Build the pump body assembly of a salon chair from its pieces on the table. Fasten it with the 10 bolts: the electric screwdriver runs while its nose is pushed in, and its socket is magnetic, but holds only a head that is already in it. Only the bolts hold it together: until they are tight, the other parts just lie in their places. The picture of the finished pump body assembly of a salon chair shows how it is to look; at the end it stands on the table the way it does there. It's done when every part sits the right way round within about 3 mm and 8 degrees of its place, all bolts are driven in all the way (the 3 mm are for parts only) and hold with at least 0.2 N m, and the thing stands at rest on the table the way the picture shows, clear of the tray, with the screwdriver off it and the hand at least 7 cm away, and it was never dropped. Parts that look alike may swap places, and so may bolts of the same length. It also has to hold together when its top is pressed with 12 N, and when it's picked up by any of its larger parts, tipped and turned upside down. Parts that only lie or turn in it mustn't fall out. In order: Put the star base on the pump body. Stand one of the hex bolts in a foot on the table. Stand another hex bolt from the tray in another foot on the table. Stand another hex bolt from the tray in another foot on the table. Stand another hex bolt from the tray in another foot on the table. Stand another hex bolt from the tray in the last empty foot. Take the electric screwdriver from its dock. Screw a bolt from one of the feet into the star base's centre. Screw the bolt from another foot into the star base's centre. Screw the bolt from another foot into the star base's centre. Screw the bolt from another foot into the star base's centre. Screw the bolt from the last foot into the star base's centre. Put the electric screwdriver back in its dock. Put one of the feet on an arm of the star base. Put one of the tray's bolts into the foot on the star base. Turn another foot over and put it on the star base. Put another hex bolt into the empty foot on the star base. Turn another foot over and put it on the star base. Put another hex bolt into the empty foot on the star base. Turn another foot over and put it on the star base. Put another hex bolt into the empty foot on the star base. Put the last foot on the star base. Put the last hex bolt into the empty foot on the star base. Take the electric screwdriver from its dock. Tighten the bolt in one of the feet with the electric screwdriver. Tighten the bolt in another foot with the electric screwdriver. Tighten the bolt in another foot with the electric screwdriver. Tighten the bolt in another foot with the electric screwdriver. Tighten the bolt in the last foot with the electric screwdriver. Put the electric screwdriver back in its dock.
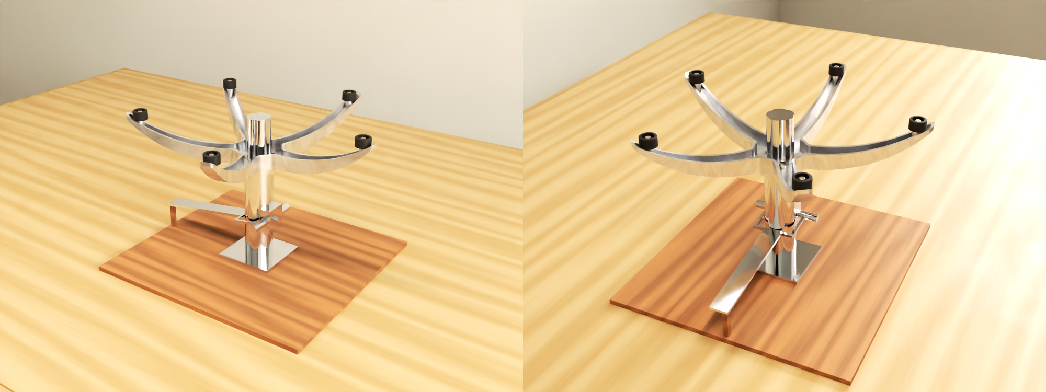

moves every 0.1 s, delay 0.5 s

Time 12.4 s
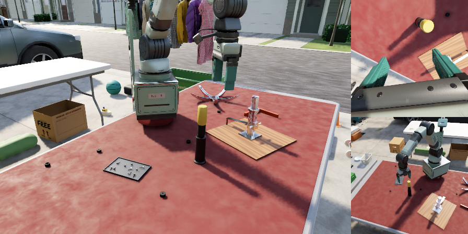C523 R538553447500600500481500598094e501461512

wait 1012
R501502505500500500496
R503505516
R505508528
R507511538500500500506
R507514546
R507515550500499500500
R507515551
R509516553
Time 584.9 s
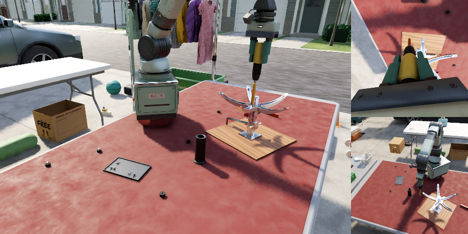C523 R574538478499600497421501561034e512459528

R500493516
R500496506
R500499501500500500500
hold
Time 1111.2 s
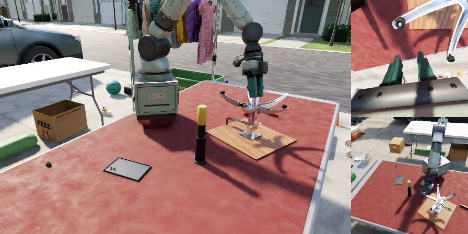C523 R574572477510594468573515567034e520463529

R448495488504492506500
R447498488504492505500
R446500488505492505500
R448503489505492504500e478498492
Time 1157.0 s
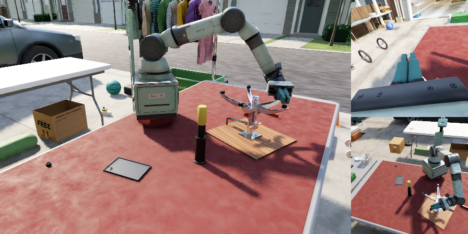C523 R608578482488516402401500512006e561507543

hold
hold
R499500499
hold
R499499498
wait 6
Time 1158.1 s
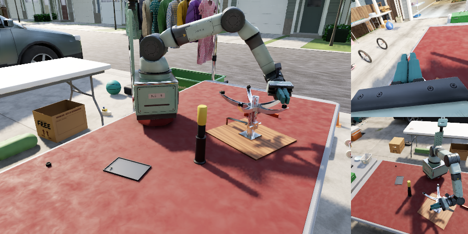C523 R607578482488516402401500512006e561507542

hold
hold
hold
hold
R500500501
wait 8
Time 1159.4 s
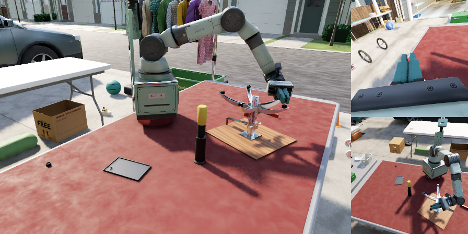C523 R607578482488516402401500512006e561507542

hold
hold
hold
R500502500
R500503500
R500503500
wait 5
R500500500500500500514
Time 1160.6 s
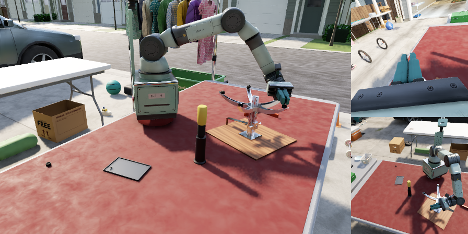C523 R607579482488516402401500512006e561508542

R500500500500500500508
hold
hold
hold
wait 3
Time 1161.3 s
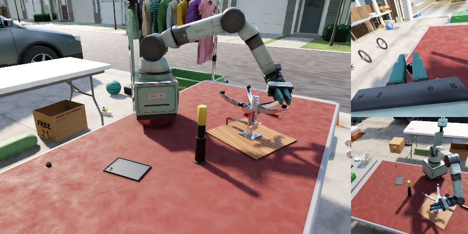C523 R607579482488516402401500512020e561508543

hold
hold
hold
hold
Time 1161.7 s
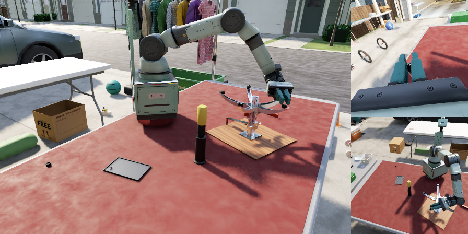C523 R607579482488516402401500512014e561508543

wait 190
R500496500
R500491500
R496488500501501501500
R490489499503503501522
R480489497504506502500
R470490496506509503500
R460492496508513503500
R452494495510515503500e483476482
R449494495511515503500
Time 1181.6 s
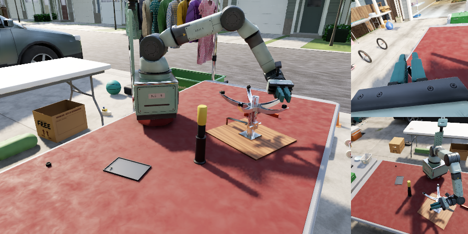C523 R607576482488517402401499512014e560505543

R446493494511516503500
R448493495511516502500
R448493495512516501500
R448492495512516500500
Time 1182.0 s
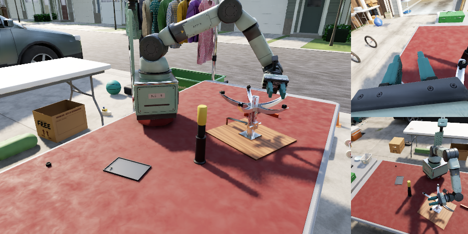C523 R595572480475524406403495524036e556497539

R447493495512516500500e471477480
R446494495512516499500
R447495496512516497500
R447495498511516496500
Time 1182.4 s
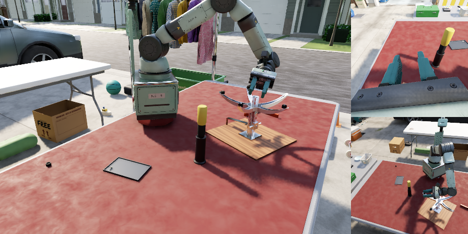C523 R574570478455536418411486543036e547487532

R447495497511516496500
R449496497510515495500
R448496496510515494500
R450497497510515494500
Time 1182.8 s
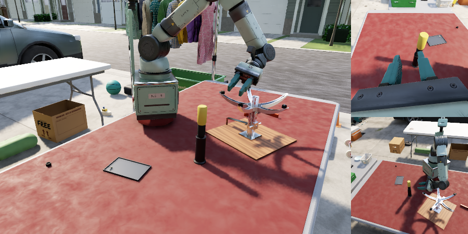C523 R552567475439549437422477558036e536476525

R449498497509515493500
R449499496508515492500
R448499496507515492500
R449501495506514491500e466490495
